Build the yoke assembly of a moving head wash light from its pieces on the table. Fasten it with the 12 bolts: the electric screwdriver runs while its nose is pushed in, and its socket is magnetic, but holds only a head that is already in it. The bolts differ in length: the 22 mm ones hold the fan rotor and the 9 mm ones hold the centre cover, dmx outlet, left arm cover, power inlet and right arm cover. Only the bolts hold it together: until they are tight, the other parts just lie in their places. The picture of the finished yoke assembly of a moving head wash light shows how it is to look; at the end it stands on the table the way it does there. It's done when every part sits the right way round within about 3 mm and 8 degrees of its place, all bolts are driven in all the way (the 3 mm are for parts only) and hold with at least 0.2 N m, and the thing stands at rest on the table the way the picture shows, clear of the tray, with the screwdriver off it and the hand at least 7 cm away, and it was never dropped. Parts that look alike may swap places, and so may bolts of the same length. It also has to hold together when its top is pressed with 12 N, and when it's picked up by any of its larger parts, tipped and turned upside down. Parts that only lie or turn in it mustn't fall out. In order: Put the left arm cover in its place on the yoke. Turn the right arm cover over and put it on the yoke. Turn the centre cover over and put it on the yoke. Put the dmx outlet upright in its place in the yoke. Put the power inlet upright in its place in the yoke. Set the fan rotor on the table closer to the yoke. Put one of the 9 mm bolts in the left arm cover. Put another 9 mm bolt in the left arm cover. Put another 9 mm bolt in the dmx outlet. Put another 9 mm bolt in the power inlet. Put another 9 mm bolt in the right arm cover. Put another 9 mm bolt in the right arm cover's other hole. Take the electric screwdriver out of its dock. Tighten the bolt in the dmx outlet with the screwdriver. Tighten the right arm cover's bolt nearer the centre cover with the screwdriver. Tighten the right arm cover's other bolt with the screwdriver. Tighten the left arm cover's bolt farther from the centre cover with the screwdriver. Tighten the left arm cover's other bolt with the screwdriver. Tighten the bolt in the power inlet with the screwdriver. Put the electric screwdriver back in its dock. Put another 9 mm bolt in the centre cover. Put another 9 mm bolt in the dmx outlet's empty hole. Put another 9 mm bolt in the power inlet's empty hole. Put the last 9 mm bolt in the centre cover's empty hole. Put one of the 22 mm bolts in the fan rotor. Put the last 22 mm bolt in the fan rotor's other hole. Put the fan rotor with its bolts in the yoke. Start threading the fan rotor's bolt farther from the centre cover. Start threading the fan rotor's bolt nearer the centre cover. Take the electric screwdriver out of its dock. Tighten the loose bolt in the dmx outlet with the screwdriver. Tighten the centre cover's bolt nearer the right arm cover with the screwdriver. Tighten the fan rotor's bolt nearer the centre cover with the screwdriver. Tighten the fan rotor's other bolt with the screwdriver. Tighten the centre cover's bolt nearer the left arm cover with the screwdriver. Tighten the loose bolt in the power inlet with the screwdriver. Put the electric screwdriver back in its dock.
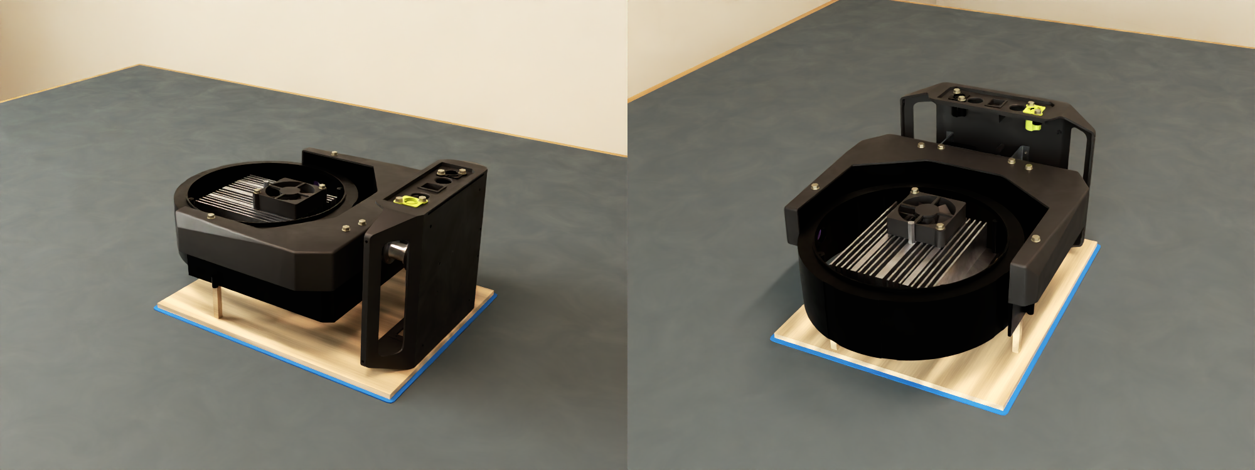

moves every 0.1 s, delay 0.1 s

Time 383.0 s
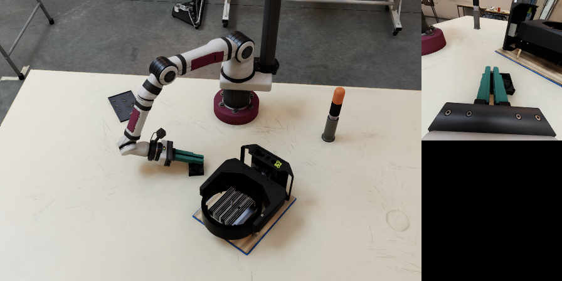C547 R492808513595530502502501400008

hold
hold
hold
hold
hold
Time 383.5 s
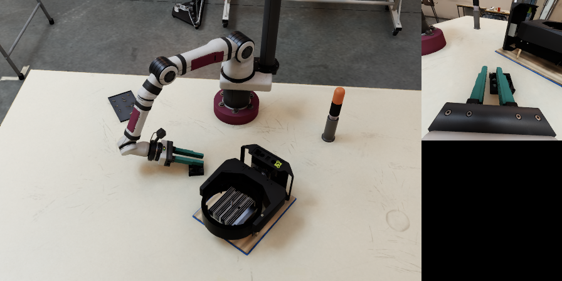C547 R492808513595530502502501400021

hold
hold
R500497500
R500491500
R501489501496495502500
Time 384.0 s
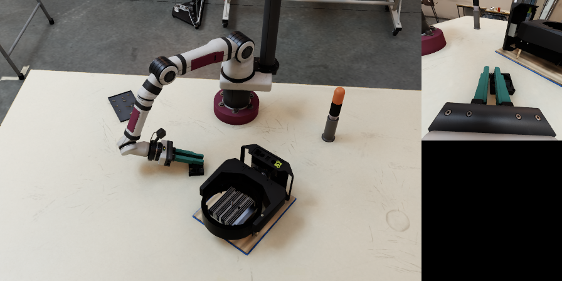C547 R492808513595530502502501400012

R503491502489487505500
R505495503483480508500
R505498504480476509500
R504499504479473510500
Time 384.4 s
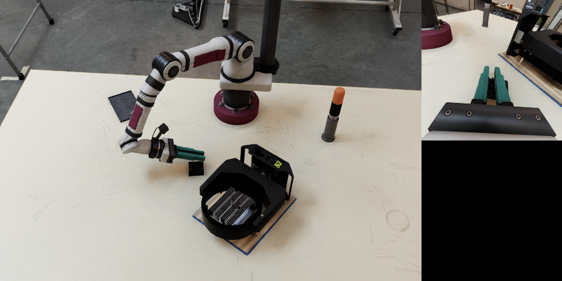C547 R493803514592538513519487403012

R503499503479472509500
R502499503479472508500
R501500502479472508500
R500500502479471507500
